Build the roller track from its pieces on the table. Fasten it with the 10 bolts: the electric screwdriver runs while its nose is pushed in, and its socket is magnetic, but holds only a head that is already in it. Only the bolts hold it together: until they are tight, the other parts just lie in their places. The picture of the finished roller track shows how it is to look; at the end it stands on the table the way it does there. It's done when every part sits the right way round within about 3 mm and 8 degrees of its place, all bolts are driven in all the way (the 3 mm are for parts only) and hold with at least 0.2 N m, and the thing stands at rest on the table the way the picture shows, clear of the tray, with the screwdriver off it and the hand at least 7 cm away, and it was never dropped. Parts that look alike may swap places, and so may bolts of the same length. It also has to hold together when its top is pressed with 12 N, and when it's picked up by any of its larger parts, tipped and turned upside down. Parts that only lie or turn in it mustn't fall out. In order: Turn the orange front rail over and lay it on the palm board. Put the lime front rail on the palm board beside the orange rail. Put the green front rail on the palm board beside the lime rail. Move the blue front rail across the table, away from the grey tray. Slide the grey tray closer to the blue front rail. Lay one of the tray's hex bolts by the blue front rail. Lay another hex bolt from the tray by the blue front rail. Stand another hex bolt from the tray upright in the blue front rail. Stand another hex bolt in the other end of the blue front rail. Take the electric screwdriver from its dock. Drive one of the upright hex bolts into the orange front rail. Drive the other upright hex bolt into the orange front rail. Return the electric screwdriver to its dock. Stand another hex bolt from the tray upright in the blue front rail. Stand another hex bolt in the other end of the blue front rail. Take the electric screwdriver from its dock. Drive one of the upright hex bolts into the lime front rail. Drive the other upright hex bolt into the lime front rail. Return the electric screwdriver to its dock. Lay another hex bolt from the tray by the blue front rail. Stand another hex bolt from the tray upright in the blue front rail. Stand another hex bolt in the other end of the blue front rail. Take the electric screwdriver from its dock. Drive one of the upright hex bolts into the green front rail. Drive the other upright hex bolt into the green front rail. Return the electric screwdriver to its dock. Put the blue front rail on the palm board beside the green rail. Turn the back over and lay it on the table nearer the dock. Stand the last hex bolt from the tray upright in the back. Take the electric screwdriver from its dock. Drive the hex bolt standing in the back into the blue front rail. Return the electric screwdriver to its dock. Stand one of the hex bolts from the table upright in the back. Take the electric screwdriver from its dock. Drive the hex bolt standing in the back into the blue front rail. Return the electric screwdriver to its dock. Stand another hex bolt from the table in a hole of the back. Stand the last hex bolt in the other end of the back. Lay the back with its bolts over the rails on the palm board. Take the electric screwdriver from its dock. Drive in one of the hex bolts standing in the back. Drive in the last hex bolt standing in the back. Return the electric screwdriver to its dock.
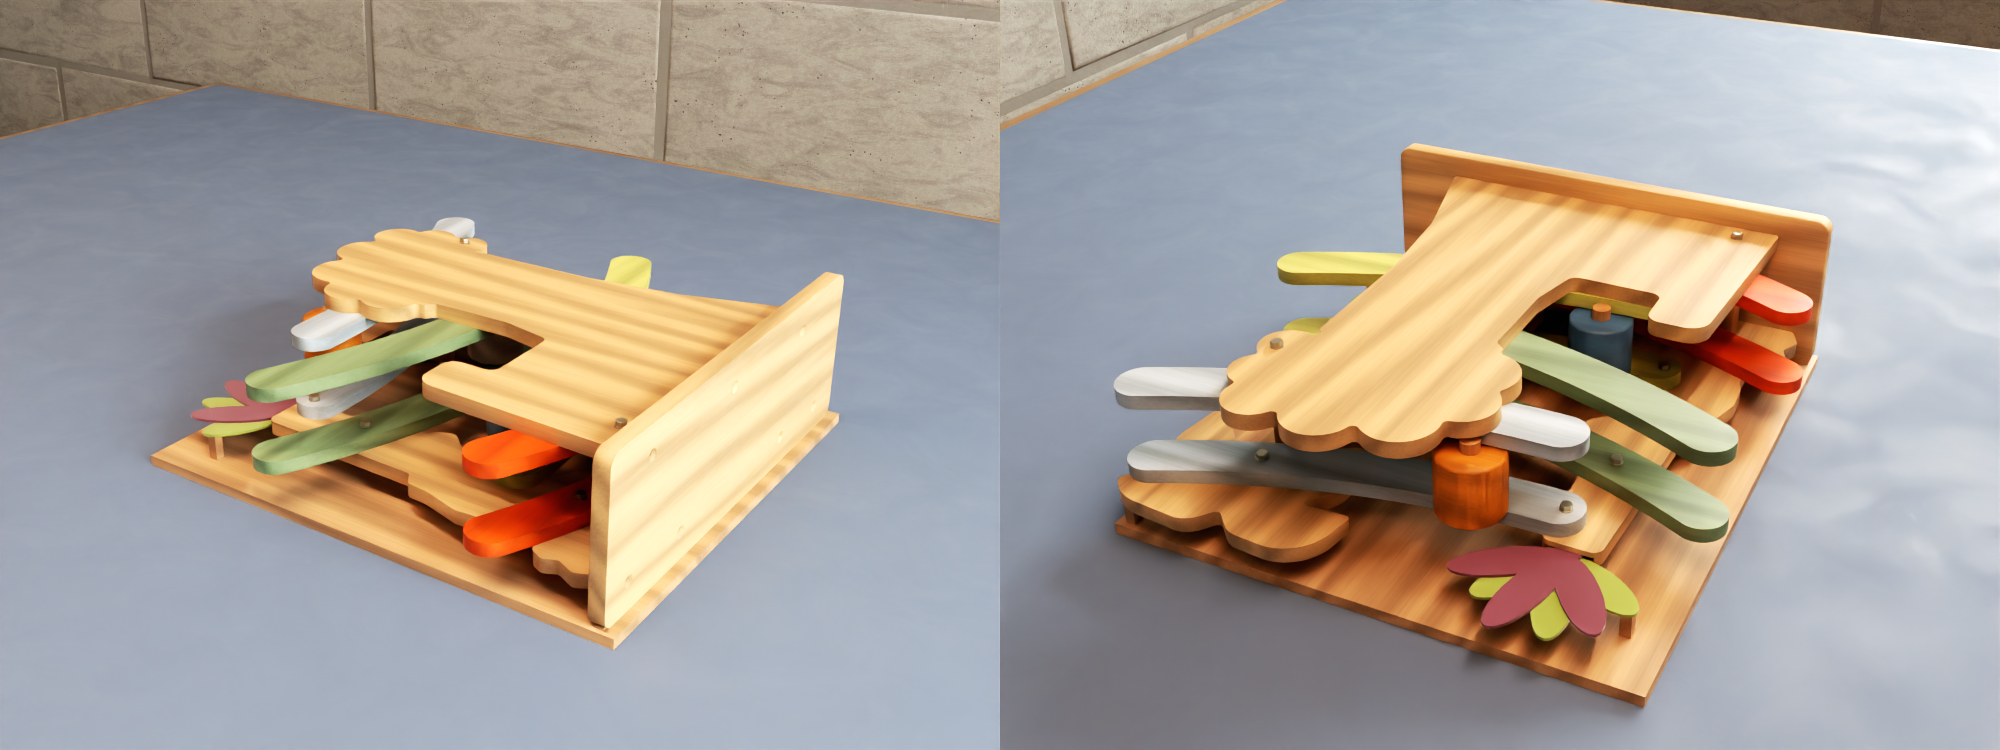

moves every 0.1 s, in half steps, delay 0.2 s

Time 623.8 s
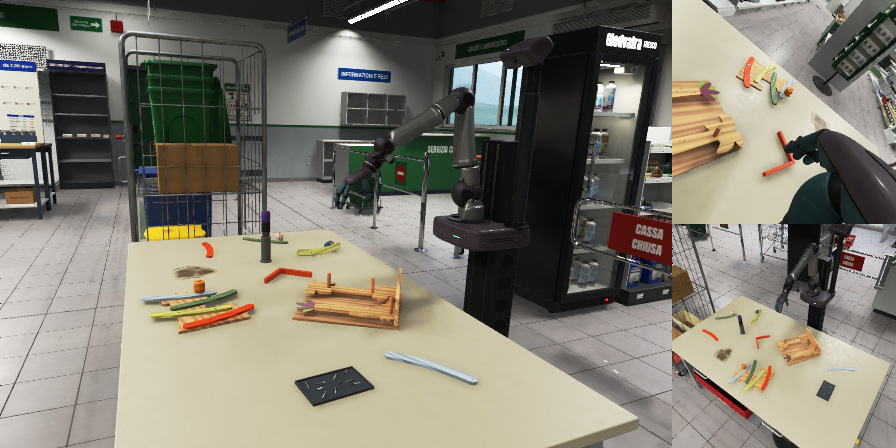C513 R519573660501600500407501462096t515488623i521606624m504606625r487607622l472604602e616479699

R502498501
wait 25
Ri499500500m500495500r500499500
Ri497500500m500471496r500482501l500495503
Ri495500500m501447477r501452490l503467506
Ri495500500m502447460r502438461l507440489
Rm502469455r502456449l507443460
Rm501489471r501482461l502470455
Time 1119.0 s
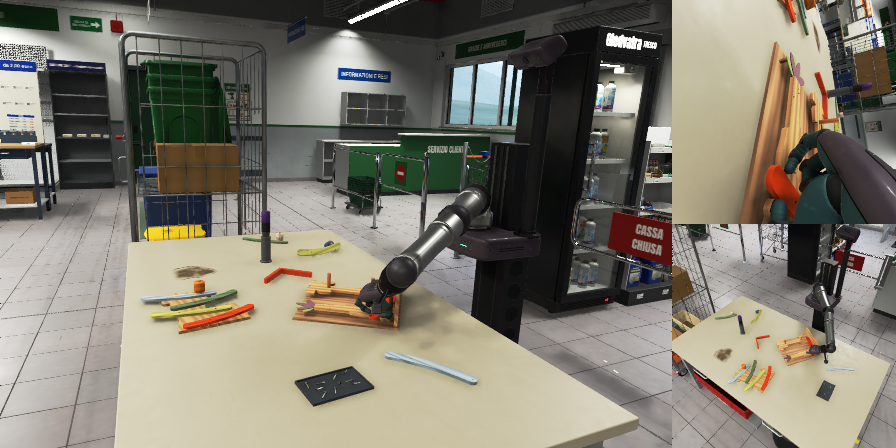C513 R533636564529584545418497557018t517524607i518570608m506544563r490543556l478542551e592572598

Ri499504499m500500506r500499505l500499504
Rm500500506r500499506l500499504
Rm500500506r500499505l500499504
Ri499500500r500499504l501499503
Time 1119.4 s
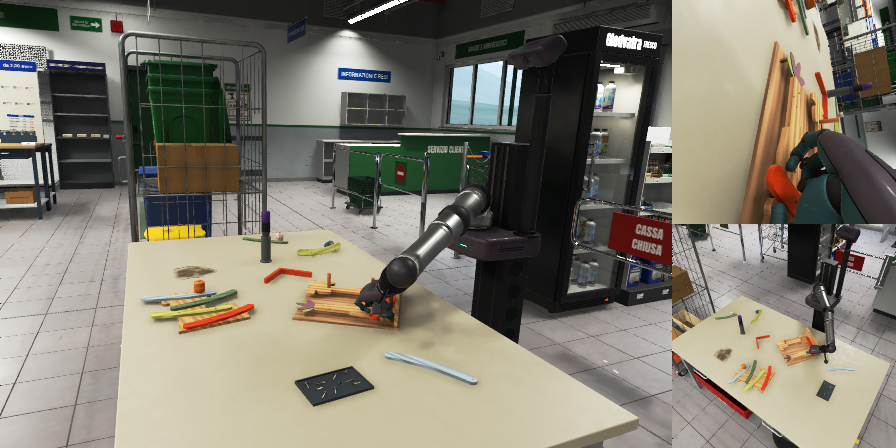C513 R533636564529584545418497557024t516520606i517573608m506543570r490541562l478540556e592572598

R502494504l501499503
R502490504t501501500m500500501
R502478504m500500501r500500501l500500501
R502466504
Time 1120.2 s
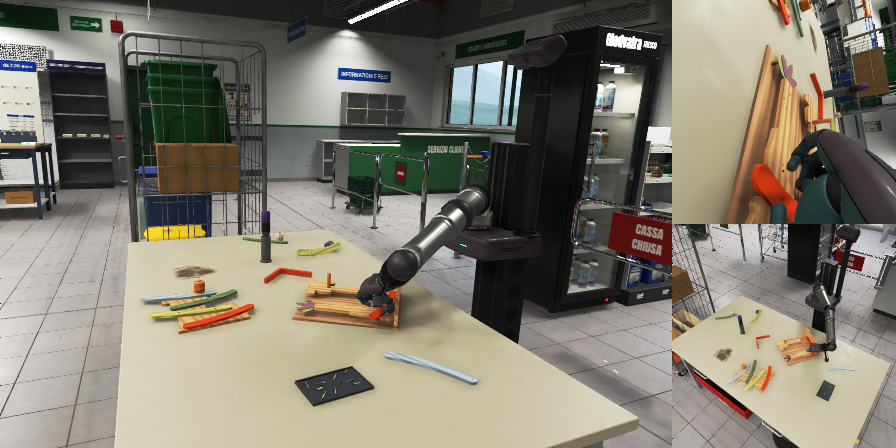C513 R533629564529585545418498557023t517521606i516573608m506543574r490540566l479539560e594565597

R499478504
hold
R502496504
hold
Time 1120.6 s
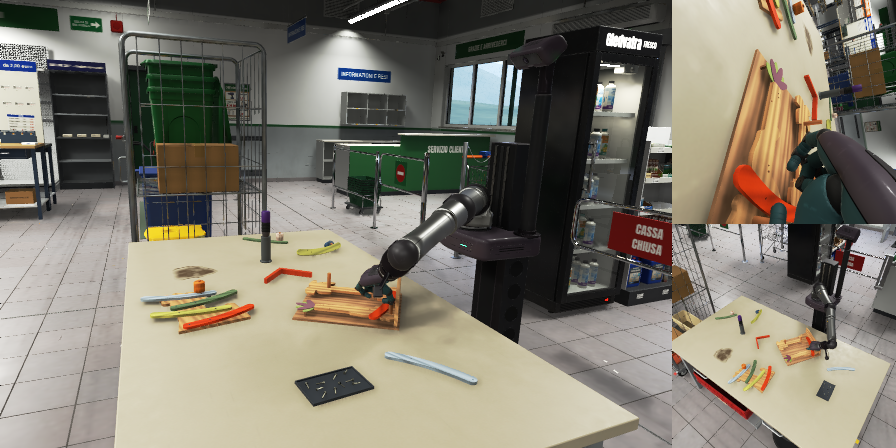C513 R533624564529585545418497557023t517521606i516573608m506543574r490540566l479539560e594563597

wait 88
R502486504
R502472504
R502448504
R502426504
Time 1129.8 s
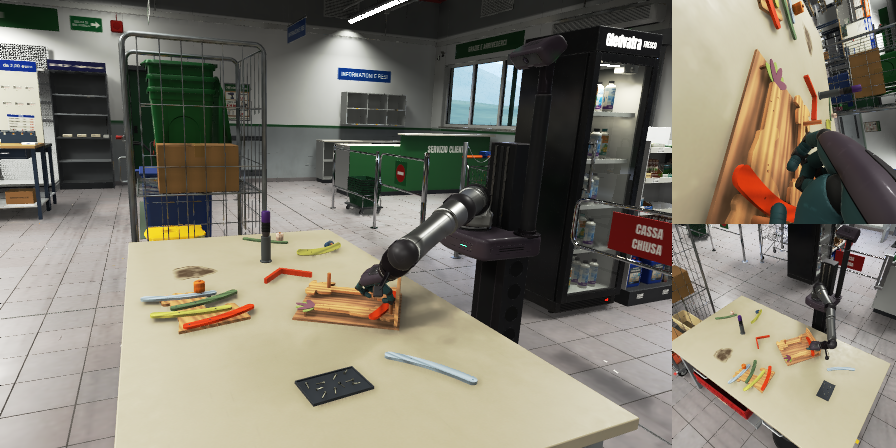C513 R533624564529584545418497557023t517521606i516573608m506543574r490540566l479539560e595562597

R502424504
R501438506
R501464506
R501482506
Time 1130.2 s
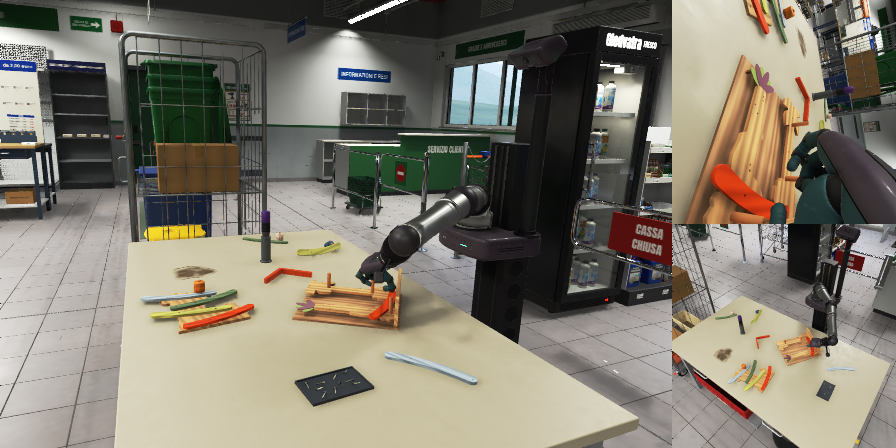C513 R533613564529585545418497557023t517521606i516573608m506543574r490540566l479539560e596555597

hold
hold
hold
hold
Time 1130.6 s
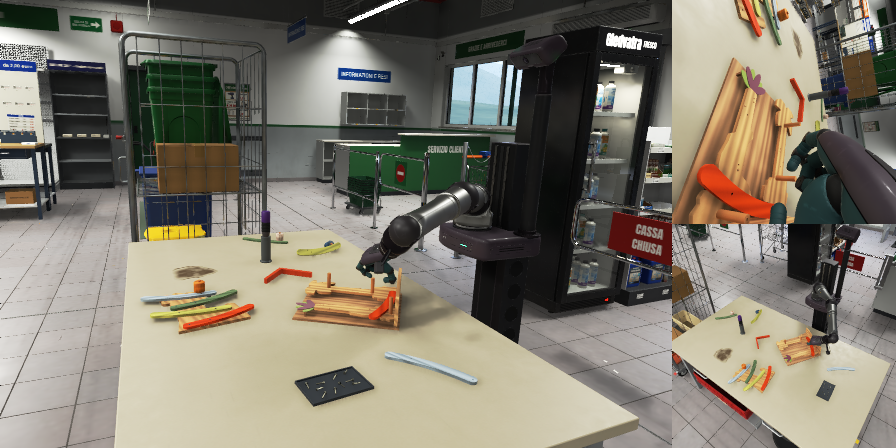C513 R533609564529584545418497557023t517521606i516573608m506543574r490540566l479539560e596554597

hold
B498495500
B493485501
B487472501
B482461502
B478453502
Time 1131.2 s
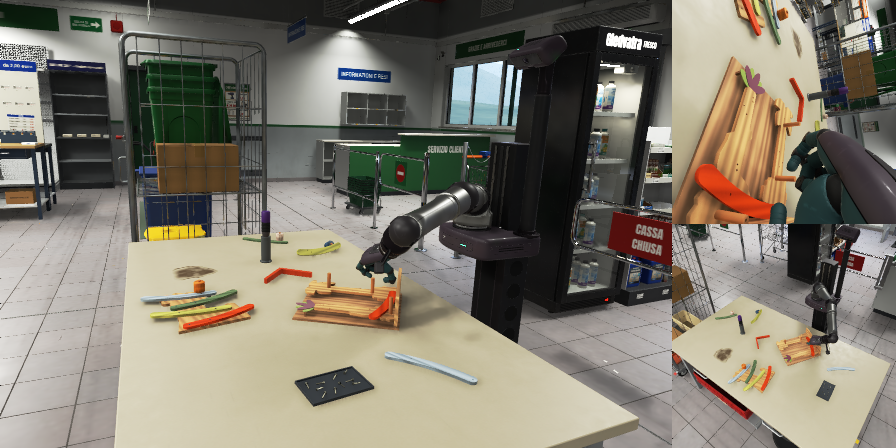C513 R533610568529584545418497557023t517521606i516573608m506543574r490540566l479539560e597553603

B475446503
B473442503
B473441503
B473442502
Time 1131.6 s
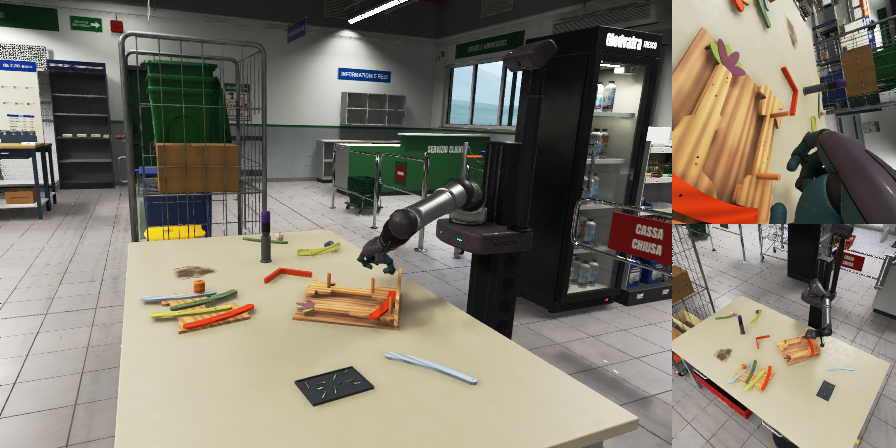C513 R536609590529584545418497557023t517521606i516573608m506543574r490540566l479539560e599553627

R502500501 B475445502
B478451502
B482460502
B486470501
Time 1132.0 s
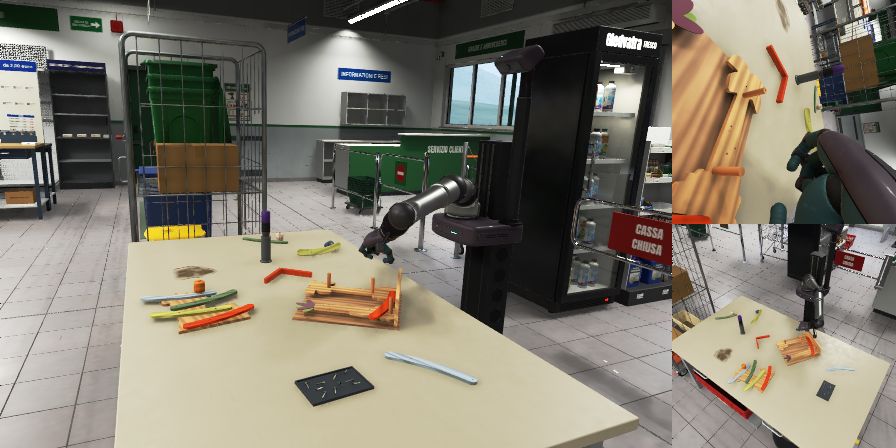C513 R538609616528585545417497556023t517521606i516573608m506543574r490540566l479539560e600554652

B491481501
hold
hold
hold
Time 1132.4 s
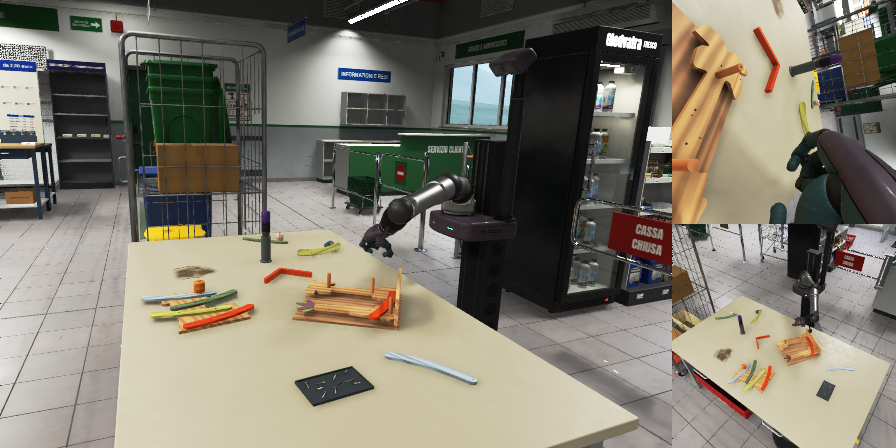C513 R539609628528585545417498556023t517521606i516573608m506543574r490540566l479539560e601554662

hold
hold
hold
hold
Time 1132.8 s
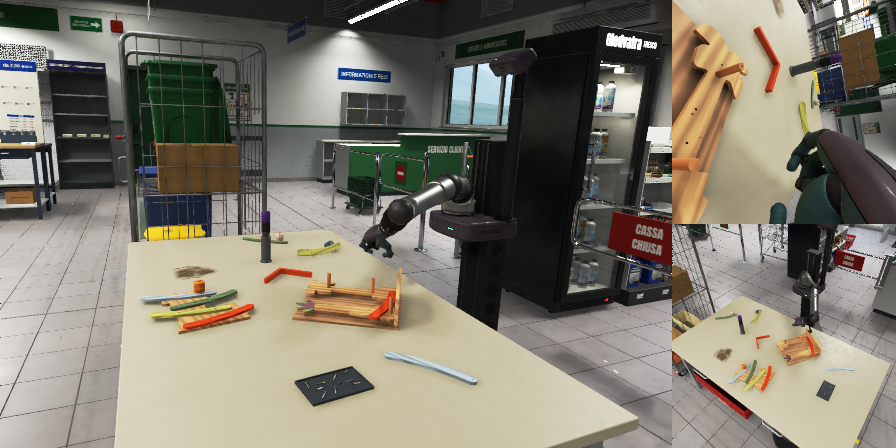C513 R539610627528584546417497556023t517521606i516573608m506543574r490540566l479539560e601554662

hold
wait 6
Rt500497506i500505508m500500507
Rt502488514i501516516m499507526
Rt501477517i504526516m499531545
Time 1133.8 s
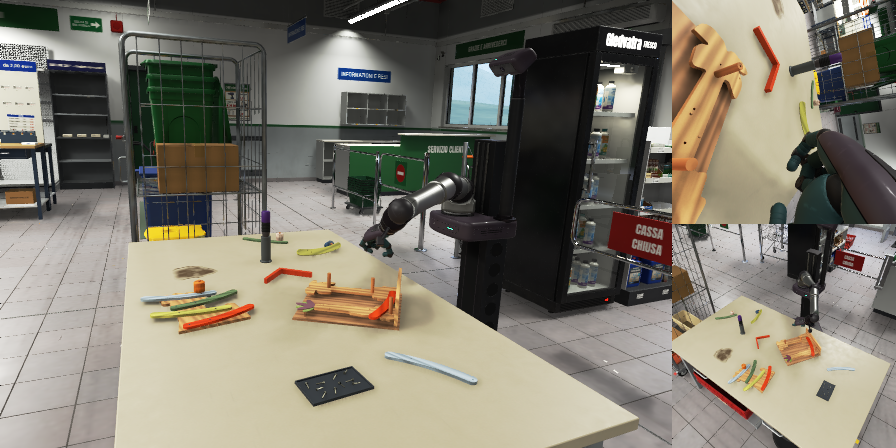C513 R539609627528584546417497556024t517520608i516575610m506543576r490540566l479539560e601554662

Rt500472510i505525507m500556542
Rt498480503i505511501m501551523
Rt497491499i504505499m501534505
Rt498496499m501515499
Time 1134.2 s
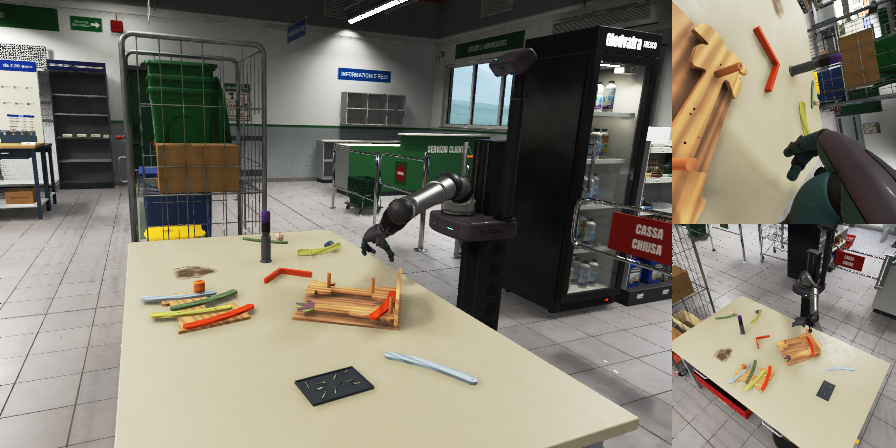C513 R539609627528584546417497556091t517492624i521603625m506592626r490540566l479539560e601554662

Rm500507500
hold
hold
hold
hold
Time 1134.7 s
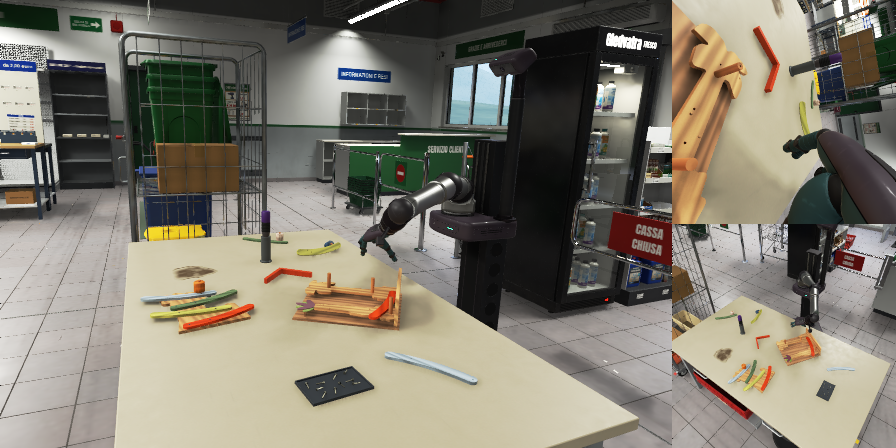C513 R539609627528584546417497556096t515488623i524606624m506607625r490540566l479539560e601554662

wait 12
R501494506498500499500
R498490511496498499500
R494480520489494498500
R491470535483490496500
R484460554476484493500m500499500
R478456574469480492500
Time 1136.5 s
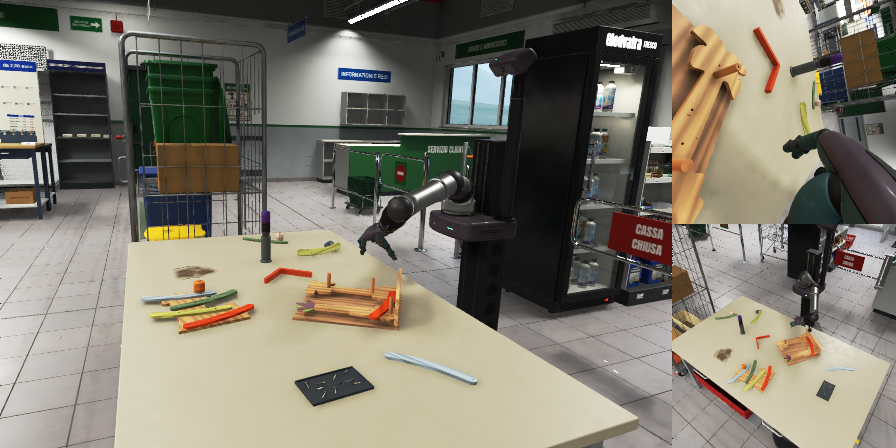C513 R538608629528586543416500554096t515488623i524606624m506607625r490540566l479539560e605545662

R473460592463478490500t500502501i500498501m500498500
R471466603461478491500
R470474612459478492500t500506502i500499500
R467484615461480494500t500511503i500498501m500497501r500500499l500500499
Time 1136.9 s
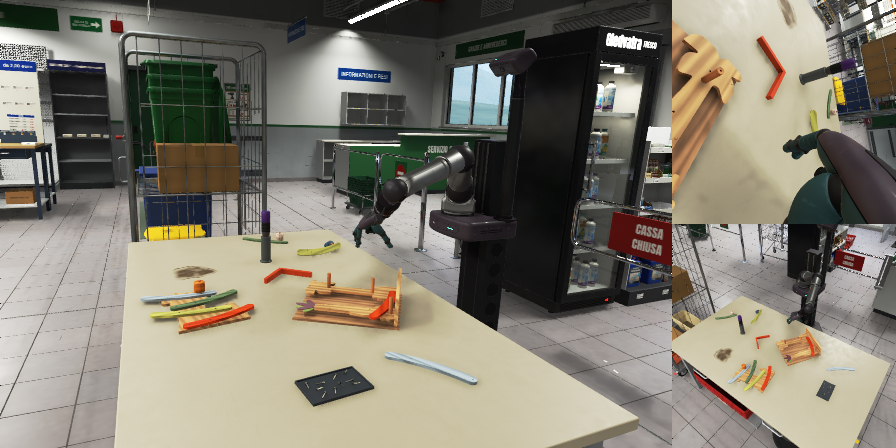C513 R534601641529591530411514543096t515488623i524605625m506605625r490540566l479539560e612521671

R467490619461480494500t500517503i500495502m500494501r500500497l500500497
R465496623460480495500t500521502i500492502m500491501
R461500625458478494500t500513501i500494502m500494501r500500497l501500497
R459504628457480496500t500511499i500496501m500494500r500500497l501501497
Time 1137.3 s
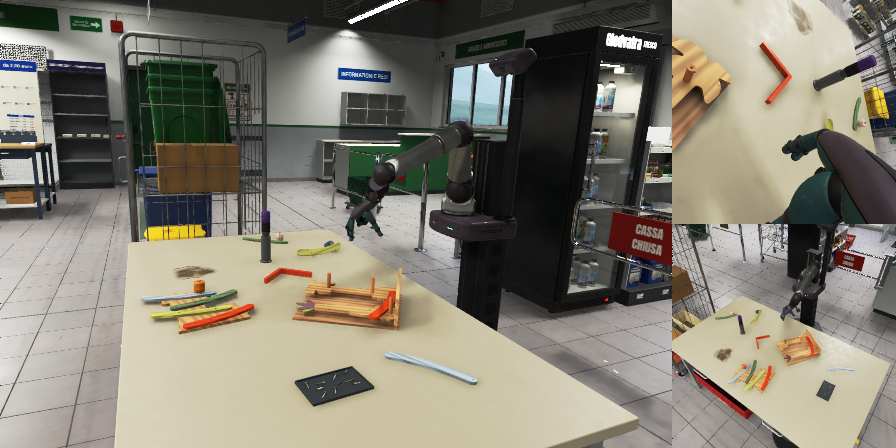C513 R528599660530595511407527527083t515503627i524601626m506601626r490540564l479539558e610503688

R457508627459480497500t500503499m500497500r500500497
R459510628458480499500t500506499i500498500m500496499r500500497l500500498
R460512627458480499500t500503498i500497499m500496499r500500497l500500498
R458516626458480499500t500507498i500495499m500494499l500500498
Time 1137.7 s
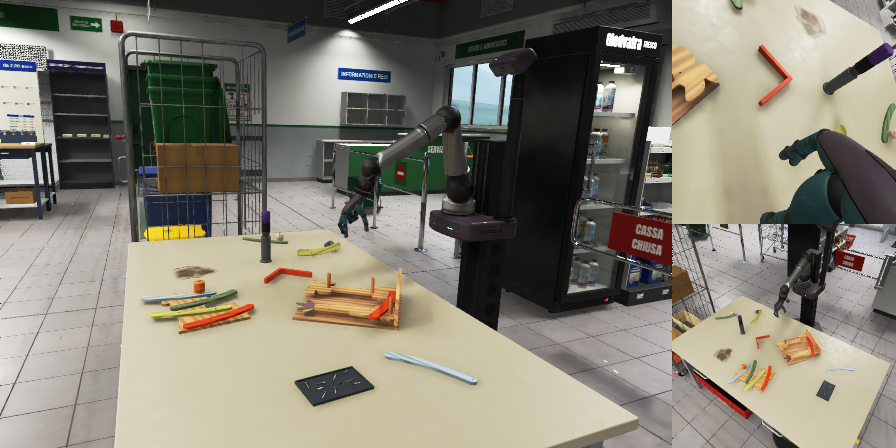C513 R521600680533594491406534508063t515515626i523594628m506594626r490540561l480540554e601494709

R456520625458480499500t500504498i500492497m500491499r500501497l500501498e423508624
R456524629458480501500t500488500i501500498m500496500r500500507l500499506
R456526629458480501500t500489500i501501499m500496500l500499507
R458530630457480503500t500492500i500502499m501500500
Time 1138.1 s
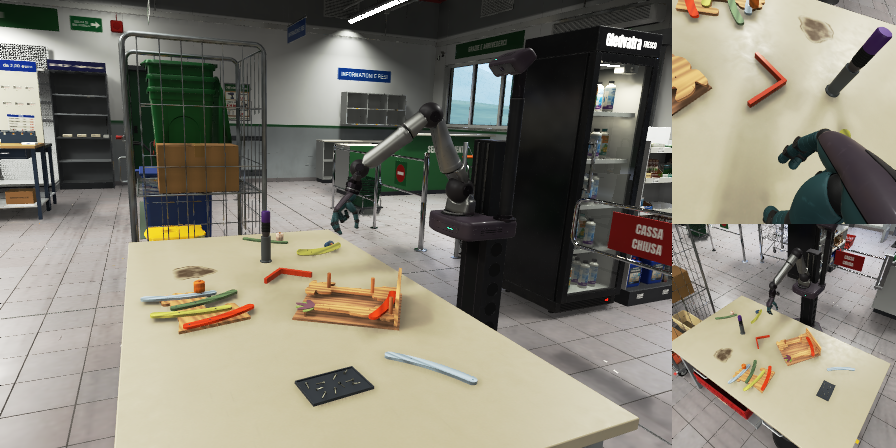C513 R514603701536589473407534488049t515521624i523585626m506586625r490540558l479540552e588494730

R456534625456480502500i500499500m500499500
R457538620457480503500i500497500m500499500
R457542616457480503500t500501500i500499500
R461546613458480506500t500506500i500497500m500497500
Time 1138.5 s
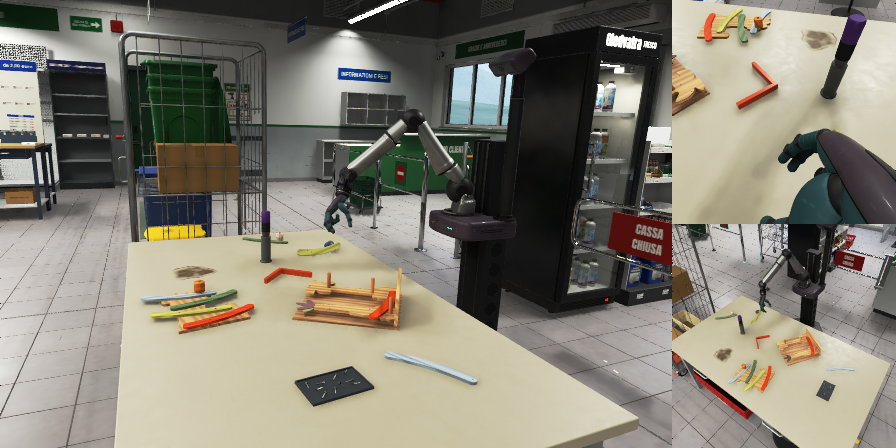C513 R507608722539581456409528469059t515511624i524587625m506584625r490540565l479539559e575504752

R466552609458480506500t500514499i499494500m500494499r500500498l500500498
R470558600460480507500t501520497i499490499m500490498r500500497l500500497
R473564588462482506500t500495500i500498500m500500501r500500501l500500501
R477566576468484505500m500504501l500500502
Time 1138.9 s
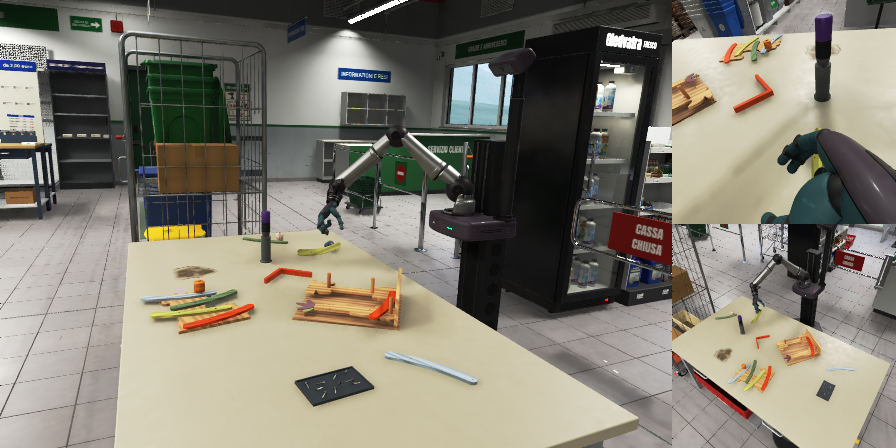C513 R500616741543569443413515452045t515520624i523581625m506580625r490540565l479539558e564524772

R483562563475488505500m500505501r500500502l500500502
R488554547485492505500
R494542532
R498526518497498501500
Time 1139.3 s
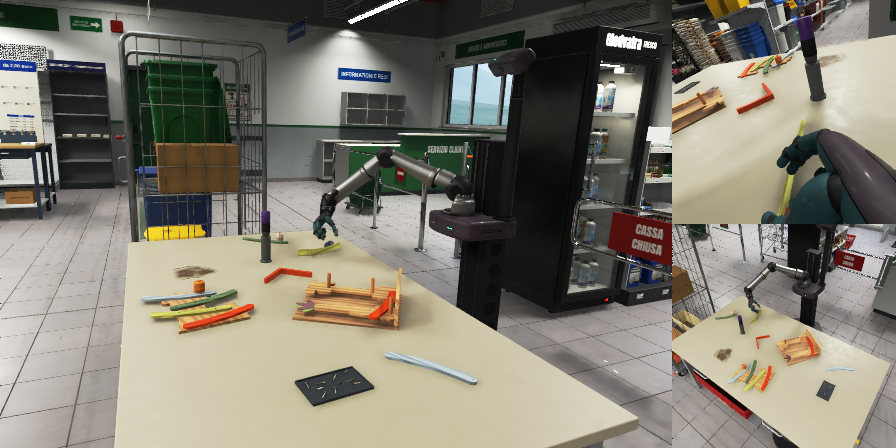C513 R496627753547560435418502443053t515513624i524581625m506581625r490540566l479539559e559546782

R500514507
hold
hold
R503498499
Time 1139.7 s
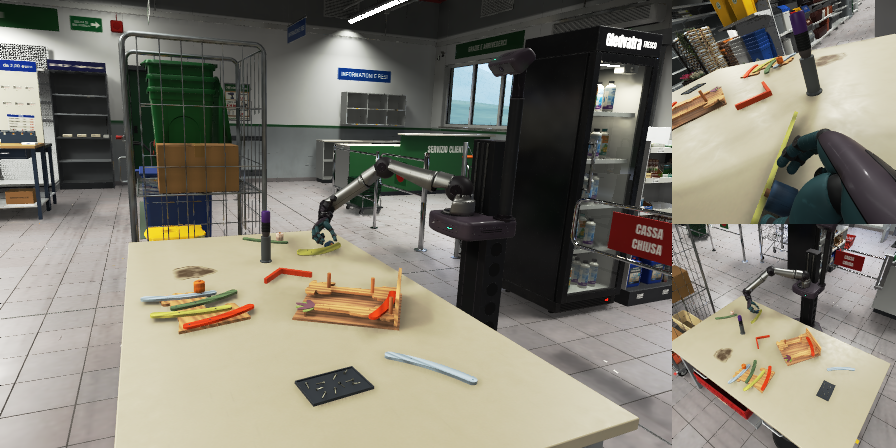C513 R495631757548558434419500442054t515512624i524581625m506581625r490540566l479539559e558552784

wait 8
R503502499
R504508498
R504516498
R505520496499498502500
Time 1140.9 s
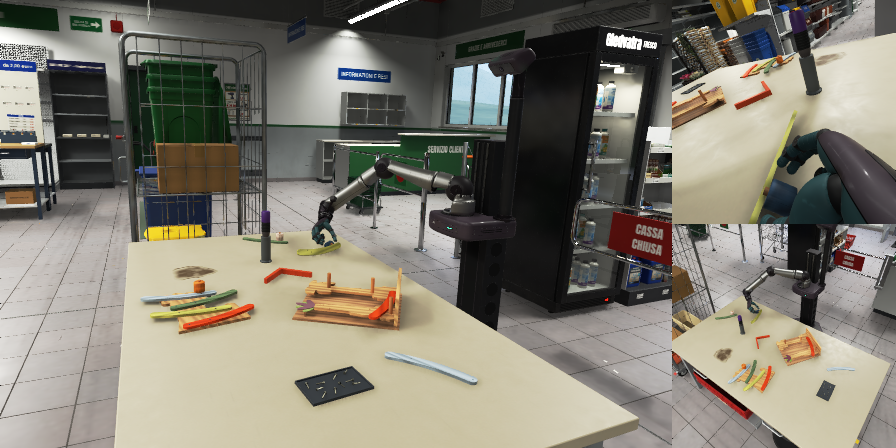C513 R495632757548559434419501442054t515512624i524581625m506581625r490540566l479539559e558552784

R507518497
R507514497
hold
R503502499
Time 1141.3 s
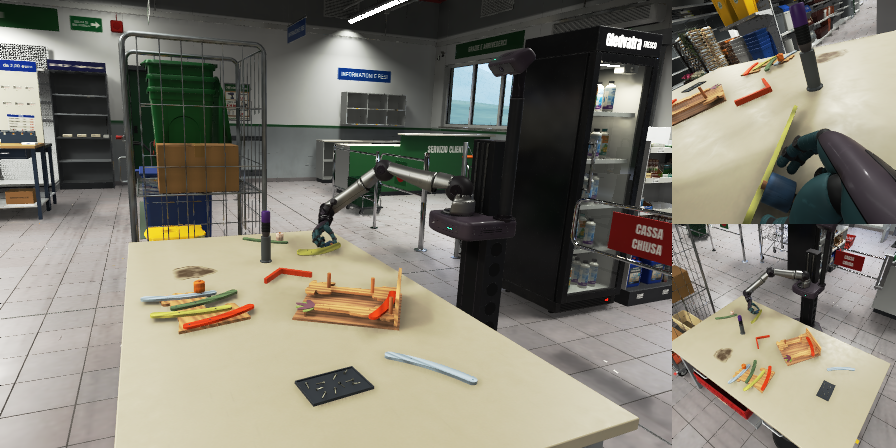C513 R496635756548558434419500441054t515512624i524581625m506581625r490540566l479539559e558555784

hold
Rt500506500i500495500m500495500
hold
Ri500495500m500495500
Rt500505500
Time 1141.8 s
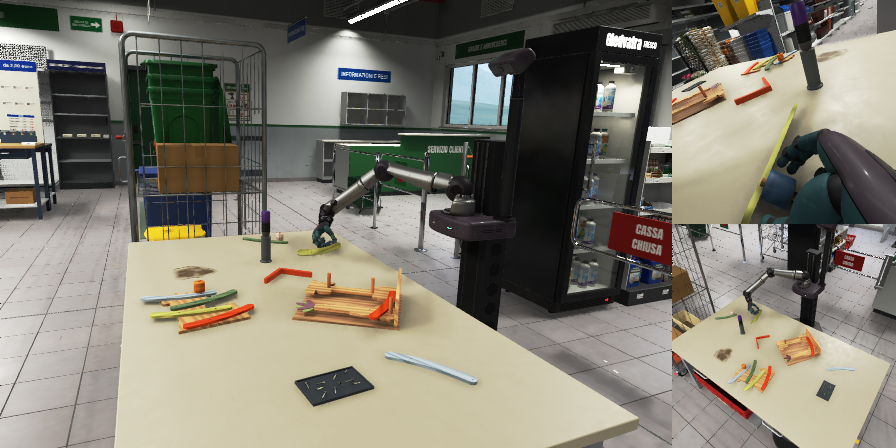C513 R496636756548558434419500441049t515515624i524579626m506579625r490540566l479539559e558555784

Rt500511499i500495499m500495499r500501498l500501498
Rt499500500i500499500m500499500r500500499l500500499
Rt500498500i500499500m500499500r500500501l500500501
Rt500503500i500497500m500498500r500500501l500500501
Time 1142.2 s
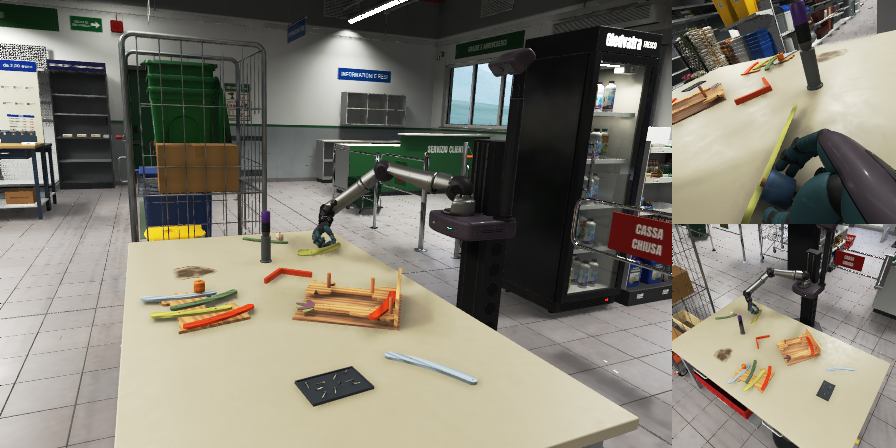C513 R496636756548558434419500441035t515524624i524573625m506574625r490540565l479539558e558555784

Rt501513498i499493499m500494499r500501498l500500498
Rt502520495i499490498m500491497r500500497
Rt501517495i499491498m500491497r500500497l501500497
Rt501517495i499490498m500490497r500500497l501501498
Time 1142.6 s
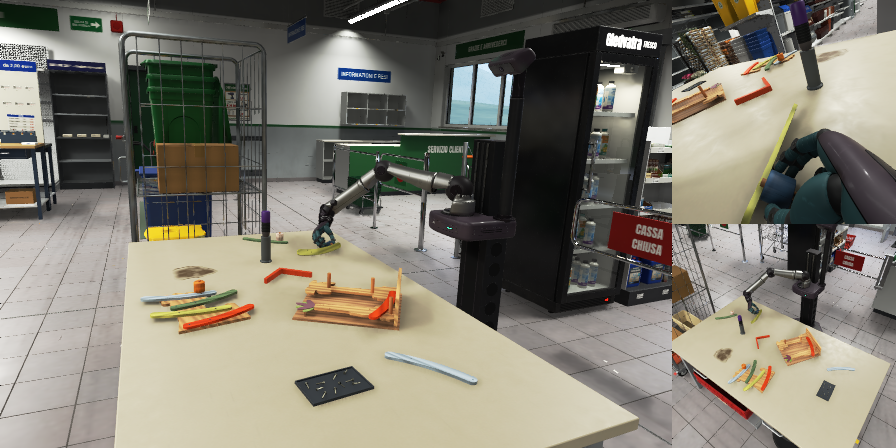C513 R496636756548558434419500441031t515525624i523571625m506571625r490541564l479539558e558555784

Rl501501498
Rr499500497l500500498
Rr499500497l500500498
Rt501514497i500493499m499493499l500500498
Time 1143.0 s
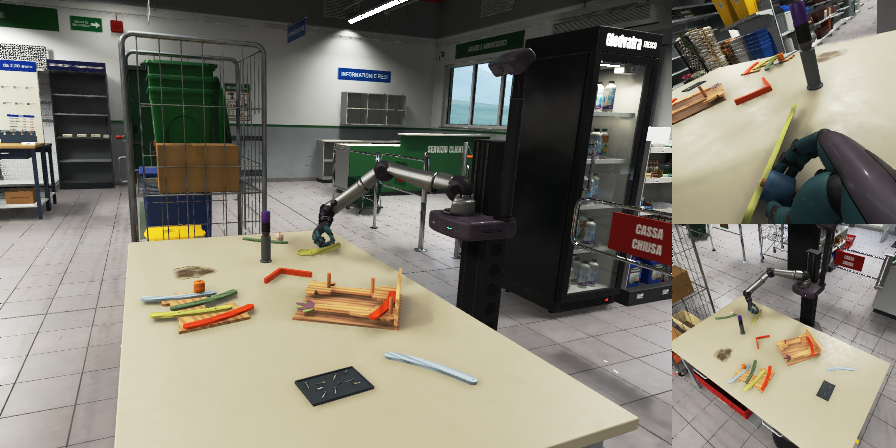C513 R496636756548558434419500441029t515526624i523570625m507571625r490541561l479540555e558555784

Rt501516496i499491498m499492498r500501497l500501498
R500496500t501517495m499491497
R500492500t502519495i499490498m500490497l500501499
R499486497r500501499l500501499
R501478498
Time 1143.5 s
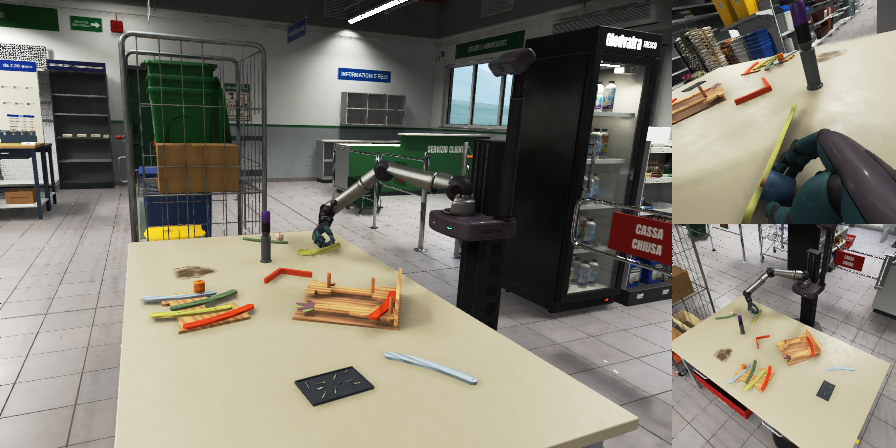C513 R496636756548558434419500441029t515526624i523570625m506570625r490541557l479541552e558555784

R501472498r500501499
R503474499t501519495r500501499
R503480499
R501488498
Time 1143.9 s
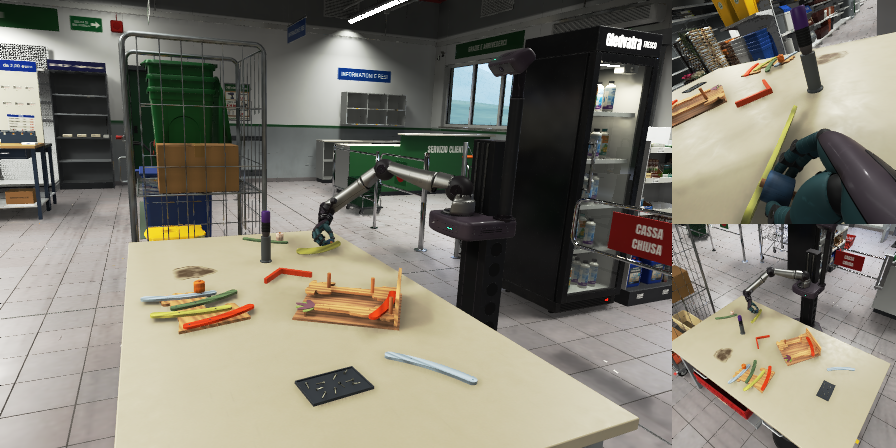C513 R495632756548559435419500441029t516526624i524570625m506570625r490542556l478542551e558552784

R501492498
hold
hold
hold
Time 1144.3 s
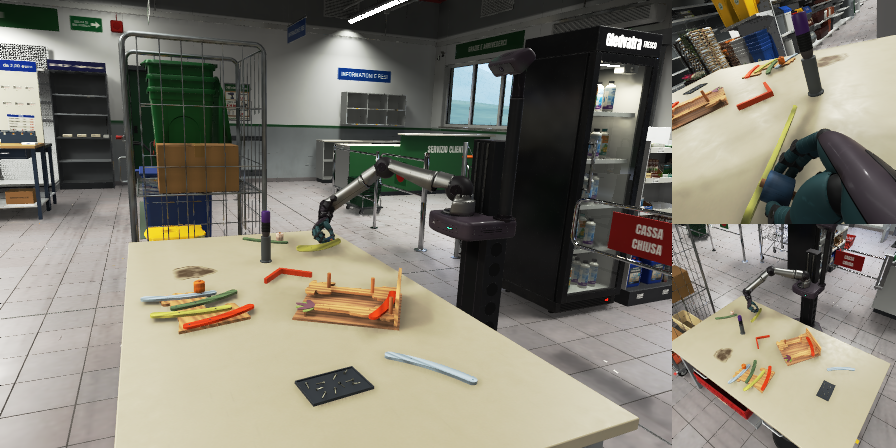C513 R495631756548558435419500441029t516526624i524570625m506570625r490543556l478542551e558551784

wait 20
Rt500518495
hold
hold
hold
hold
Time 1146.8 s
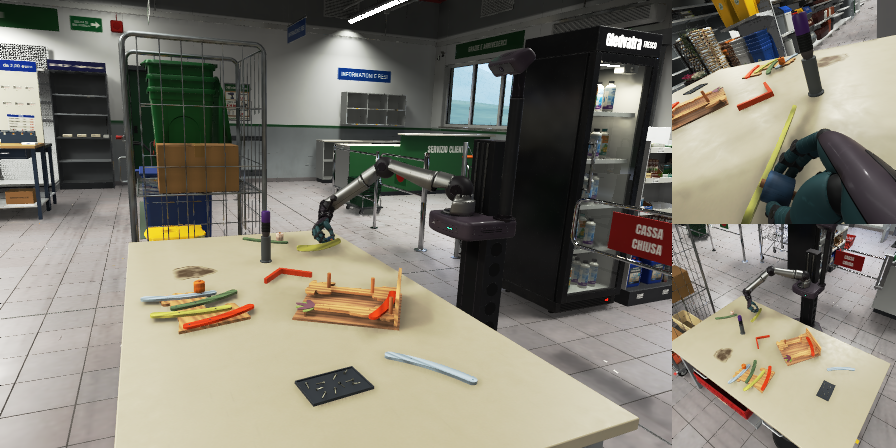C513 R495631756548558435419500441029t515526624i524570625m506570625r490543556l478542551e558551784

hold
hold
Rt501518495
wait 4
Rt502518495
R505490496503500499500
R507480493506500499500
R510456485512502496500
R513434477519502493500
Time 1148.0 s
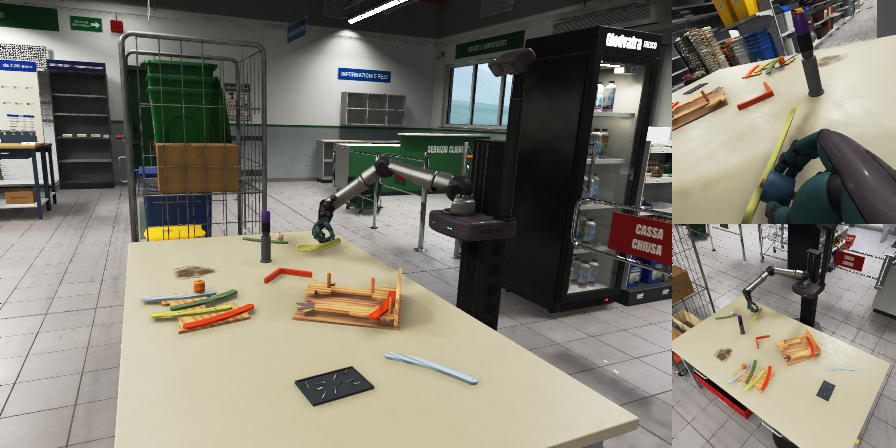C513 R496629756548559435419501441029t516526624i524570625m506570625r490543556l478542551e559549783

R517412470527504492500i499490497
R519402467533508490500
R522400467538512489500
R524406468540514490500
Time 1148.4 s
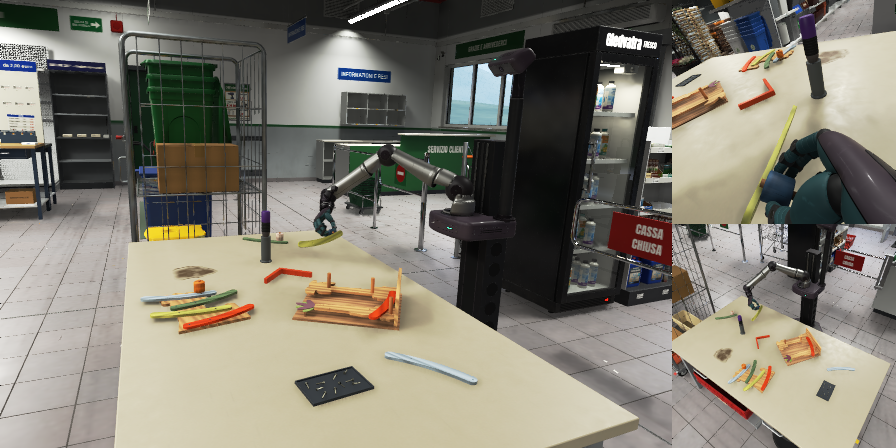C513 R498617752549565442418513444029t516526624i524569625m506570625r490543556l478542551e562531777

R523416469542518491500
R519428474542520491500i499490498
R517438478540522493500
R516444479540522493500
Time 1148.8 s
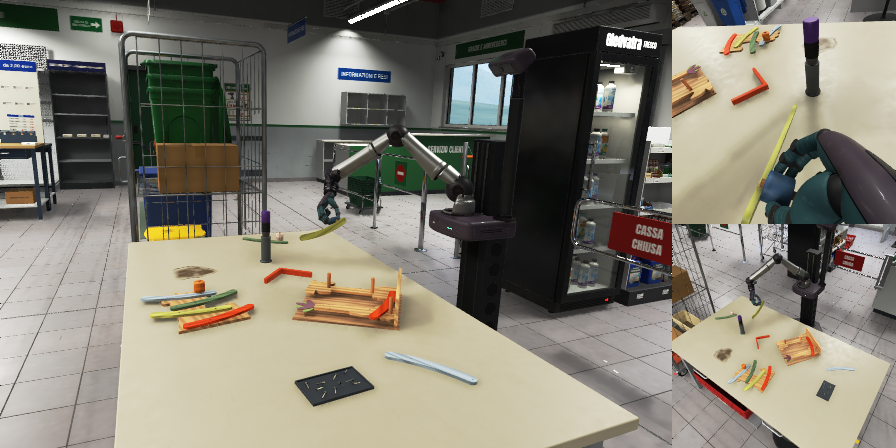C513 R501604748549574453415528456029t516526624i524569625m506570625r490543556l478542551e568515767

R515450481541522496500
R512454482540522498500
R511462483540524498500
R509466482540524498500
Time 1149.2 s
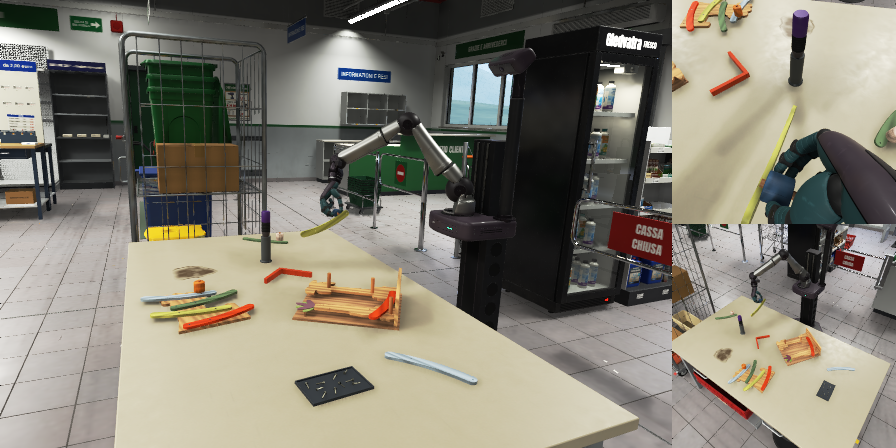C513 R503594744546582467411541479029t516526624i524569625m506570625r490543556l478542551e579500750

R509472482540524500500
R508476484540522500500
R508482484541522503500
R507486486541520503500
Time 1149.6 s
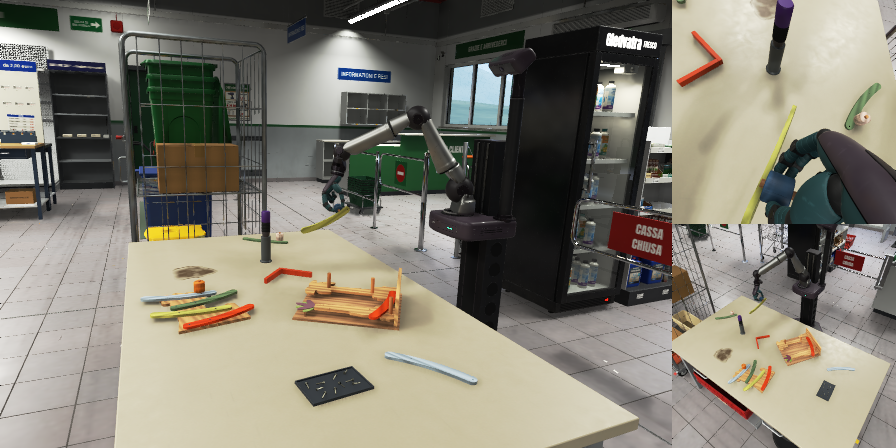C513 R505590742543588481410544502029t516526624i524569625m506570625r490543556l478542551e586494739

R505490484543520504500
R504494486543518504500
R503500485543516507500e513510422
R502504487543514507500
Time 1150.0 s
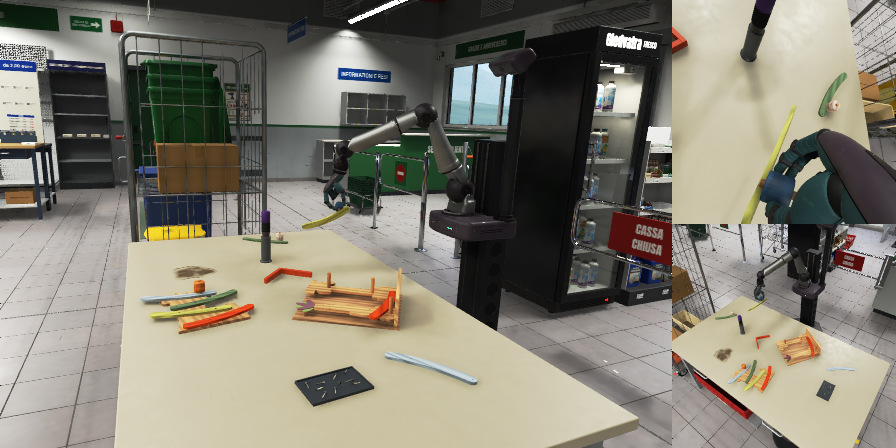C513 R505588740540592498411539524029t516526624i524569625m506570625r490543556l478542551e590493727

R502510487545512508500
R503514488544510510500
R503518488546506511500
R503522488546502511500
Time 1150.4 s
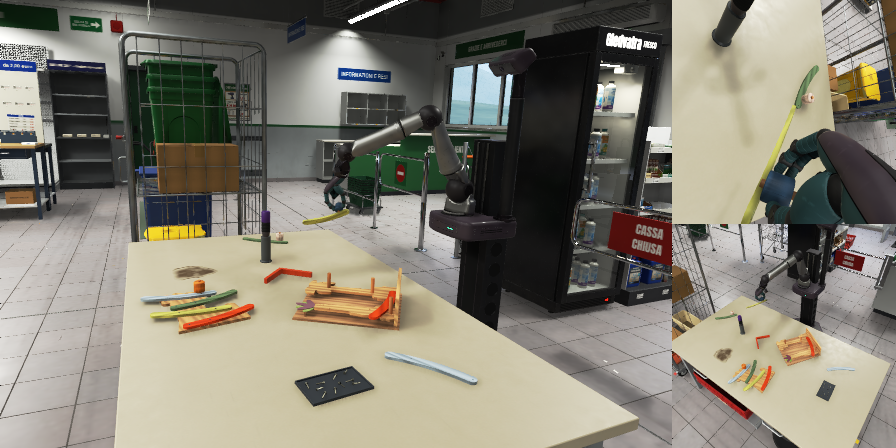C513 R505590738537591519412527540029t516526624i524569625m506570625r490543556l478542551e591496714

R502528489546496511500
R501534491544492510500
R501542496544488510500
R498548496542484509500
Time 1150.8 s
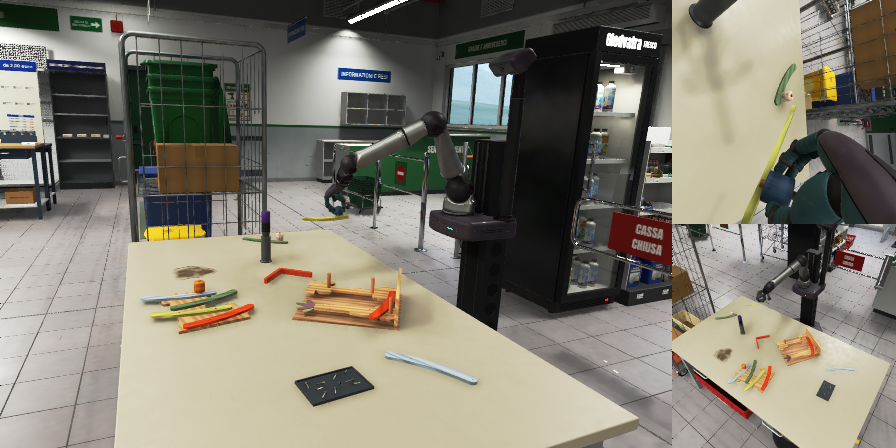C513 R505594737531585543411510544029t515526624i524569625m506570625r490543556l478542551e592503699

R499554497541480508500
R498558499537476505500
R497562498534470503500
R496566499531466501500
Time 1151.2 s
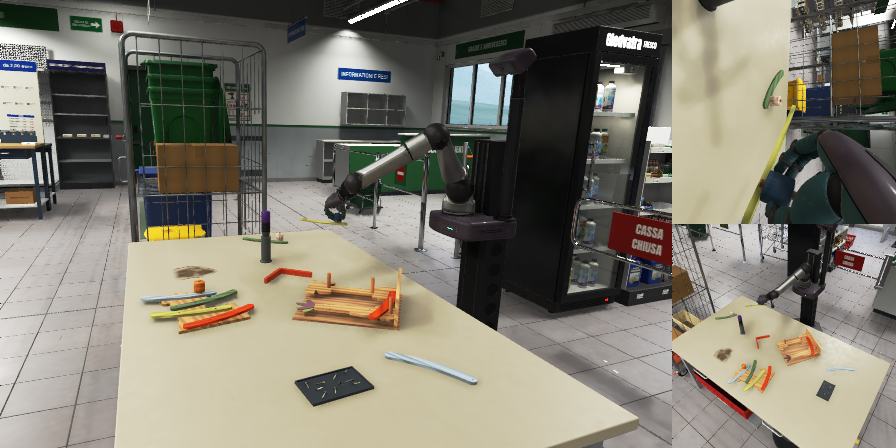C513 R504603737522573565406497535029t515526624i524569625m506570625r490543556l478542551e593515684

R498568499527464499500
R499570502524462497500
R498568503519462493500
R495566504515462491500
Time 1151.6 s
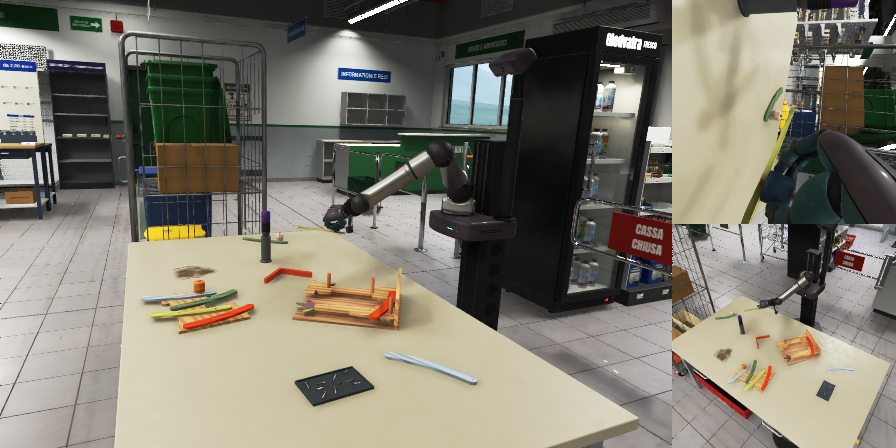C513 R503614737507560580401493514029t515526624i524569625m506570625r490543556l478542551e595530672

R495562504511468490500
R497560505508474491500
R497554505504484493500
R495548504502490497500
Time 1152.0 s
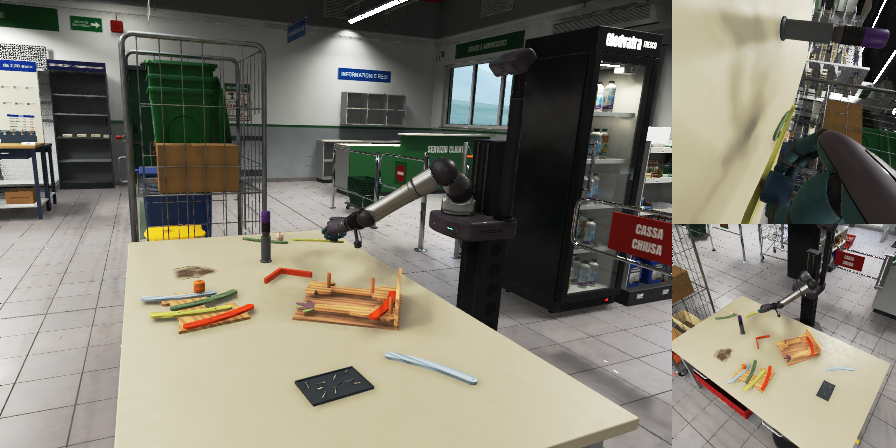C513 R501625738494553584400498494029t515526624i524569625m506570625r490543556l478542551e597545665

R496538502
R499528502
R502518504
R503512502
